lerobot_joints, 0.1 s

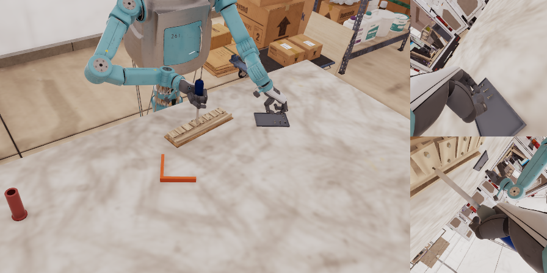R joints 62 50 -95 126 -43 -63 13, 532 -158 165, 94 -33 -5, 33 94 -1, 0, tips 37 63 103, 20 34 73, 5 33 72. L joints 54 7 -40 71 -6 -100 81, 615 182 43, 0 0 -100, -60 -80 0, 0, tips 18 -36 106, 18 -58 108, 6 -44 74. Torso joints 259. Base. Camera 1548 -922 1060, -61 47 -64, 57 82 6
{"right_j1.pos": 62.2, "right_j2.pos": 50.2, "right_j3.pos": -94.5, "right_j4.pos": 125.7, "right_j5.pos": -42.8, "right_j6.pos": -63.1, "right_j7.pos": 13.1, "right_grip.pos": 0, "right_thumb_x.pos": 36.7, "right_thumb_y.pos": 63.2, "right_thumb_z.pos": 102.7, "right_index_x.pos": 19.6, "right_index_y.pos": 34.2, "right_index_z.pos": 72.9, "right_middle_x.pos": 5.4, "right_middle_y.pos": 32.9, "right_middle_z.pos": 71.9, "left_j1.pos": 54.2, "left_j2.pos": 6.8, "left_j3.pos": -40.2, "left_j4.pos": 71.4, "left_j5.pos": -5.6, "left_j6.pos": -99.9, "left_j7.pos": 80.9, "left_grip.pos": 0, "left_thumb_x.pos": 17.9, "left_thumb_y.pos": -35.6, "left_thumb_z.pos": 106.0, "left_index_x.pos": 18.3, "left_index_y.pos": -58.3, "left_index_z.pos": 108.0, "left_middle_x.pos": 6.5, "left_middle_y.pos": -43.7, "left_middle_z.pos": 74.3, "t1.pos": 259.0, "forward.pos": 0.0, "left.pos": 0.0, "turn_left.pos": 0.0}

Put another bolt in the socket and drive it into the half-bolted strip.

{"right_j1.pos": 62.0, "right_j2.pos": 50.0, "right_j3.pos": -94.6, "right_j4.pos": 125.5, "right_j5.pos": -43.2, "right_j6.pos": -63.3, "right_j7.pos": 13.3, "right_grip.pos": 0, "right_thumb_x.pos": 34.5, "right_thumb_y.pos": 65.6, "right_thumb_z.pos": 102.0, "right_index_x.pos": 22.0, "right_index_y.pos": 46.2, "right_index_z.pos": 55.4, "right_middle_x.pos": 5.4, "right_middle_y.pos": 44.0, "right_middle_z.pos": 57.0, "left_j1.pos": 54.2, "left_j2.pos": 6.7, "left_j3.pos": -40.2, "left_j4.pos": 71.3, "left_j5.pos": -5.6, "left_j6.pos": -99.8, "left_j7.pos": 80.9, "left_grip.pos": 0, "left_thumb_x.pos": 17.9, "left_thumb_y.pos": -35.6, "left_thumb_z.pos": 106.0, "left_index_x.pos": 18.3, "left_index_y.pos": -58.2, "left_index_z.pos": 108.0, "left_middle_x.pos": 6.4, "left_middle_y.pos": -43.9, "left_middle_z.pos": 74.4, "t1.pos": 258.8, "forward.pos": 0.0, "left.pos": 0.0, "turn_left.pos": 0.0}
